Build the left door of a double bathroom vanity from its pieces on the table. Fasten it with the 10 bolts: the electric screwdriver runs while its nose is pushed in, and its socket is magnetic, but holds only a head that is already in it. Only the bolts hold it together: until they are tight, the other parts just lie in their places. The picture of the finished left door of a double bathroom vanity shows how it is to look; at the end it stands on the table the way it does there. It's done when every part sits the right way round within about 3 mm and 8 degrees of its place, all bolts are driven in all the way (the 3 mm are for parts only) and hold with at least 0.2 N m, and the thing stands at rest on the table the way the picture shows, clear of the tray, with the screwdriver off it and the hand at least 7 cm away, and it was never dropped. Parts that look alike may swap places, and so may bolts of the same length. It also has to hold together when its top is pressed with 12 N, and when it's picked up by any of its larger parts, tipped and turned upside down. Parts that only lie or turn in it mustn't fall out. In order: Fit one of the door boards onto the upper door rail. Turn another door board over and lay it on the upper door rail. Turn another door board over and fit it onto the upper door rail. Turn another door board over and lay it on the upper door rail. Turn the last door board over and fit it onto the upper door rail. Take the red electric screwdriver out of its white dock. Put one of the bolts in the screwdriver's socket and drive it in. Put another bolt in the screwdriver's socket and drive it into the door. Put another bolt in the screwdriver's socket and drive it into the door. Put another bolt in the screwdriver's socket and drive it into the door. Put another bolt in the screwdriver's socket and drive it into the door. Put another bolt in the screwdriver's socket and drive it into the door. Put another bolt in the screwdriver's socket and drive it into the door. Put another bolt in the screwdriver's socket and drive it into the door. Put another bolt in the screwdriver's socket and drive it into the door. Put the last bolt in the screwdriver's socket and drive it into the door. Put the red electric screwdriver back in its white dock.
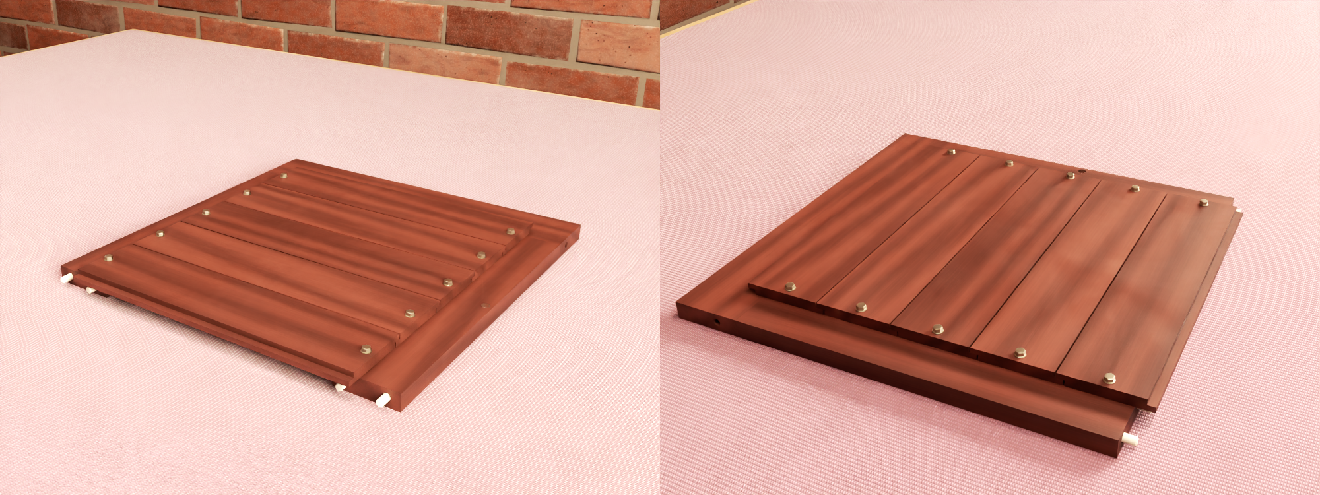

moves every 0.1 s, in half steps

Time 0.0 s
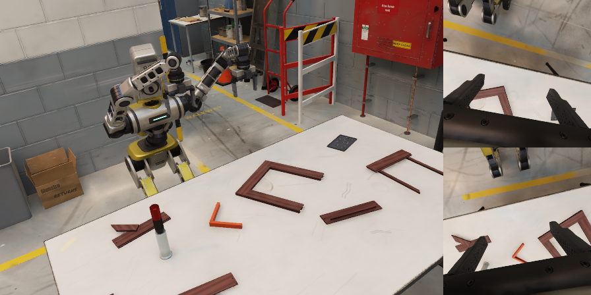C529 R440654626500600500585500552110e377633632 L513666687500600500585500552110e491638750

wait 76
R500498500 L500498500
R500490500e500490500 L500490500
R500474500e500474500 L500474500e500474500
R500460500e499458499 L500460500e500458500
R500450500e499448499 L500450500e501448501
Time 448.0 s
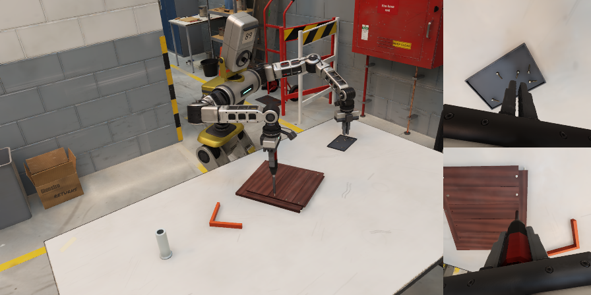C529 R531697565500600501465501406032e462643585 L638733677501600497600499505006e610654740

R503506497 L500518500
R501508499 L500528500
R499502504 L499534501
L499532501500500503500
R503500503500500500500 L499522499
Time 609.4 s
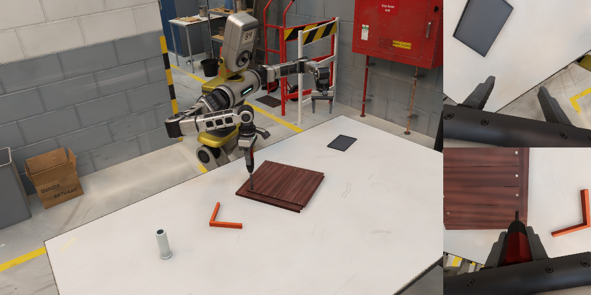C529 R508701580500600500465500406032e437657590 L614712704500600500406500534076e605667775

R500510500
hold
hold
R499510499
hold
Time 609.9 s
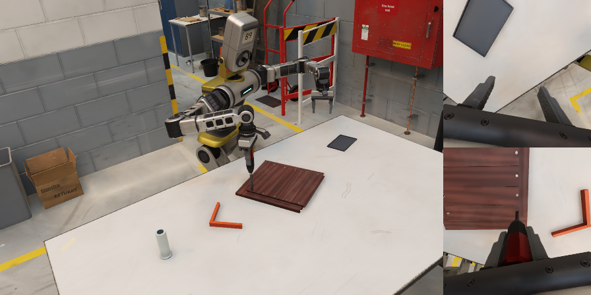C529 R508701580500600500465500406032e437657590 L614712704500600500406500534076e605667775

hold
R499510499
R499512501
hold
hold
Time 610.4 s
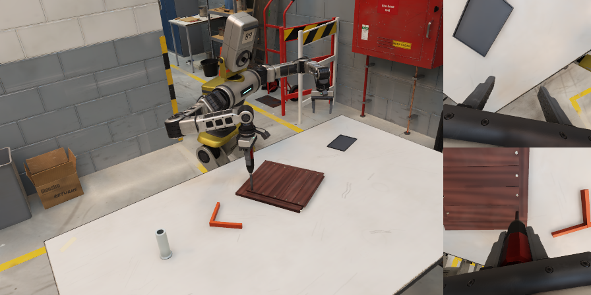C529 R508702580500600500465500406032e437658590 L614712704500600500406500534076e605667775

hold
R499510499
R500512497
hold
hold
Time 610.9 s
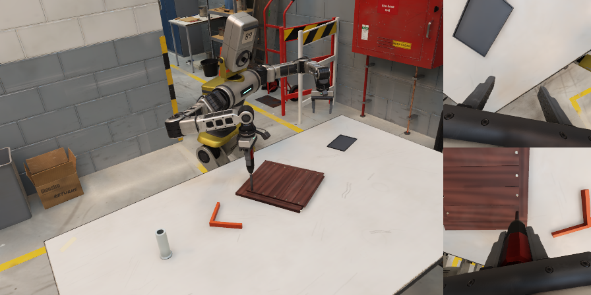C529 R508702580500600500465500406032e437657590 L614712704500600500406500534076e605667775

hold
hold
R500510500
hold
R500510500
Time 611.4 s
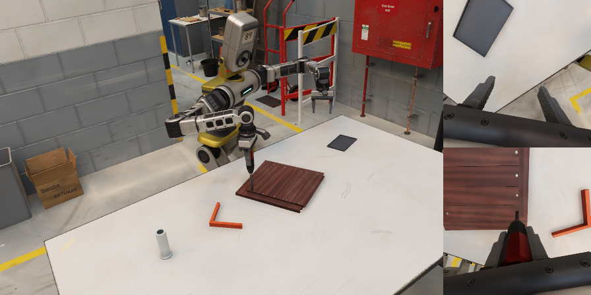C529 R508702580500600500465500406032e437657590 L614712704500600500406500534076e605667775

hold
hold
hold
hold
hold
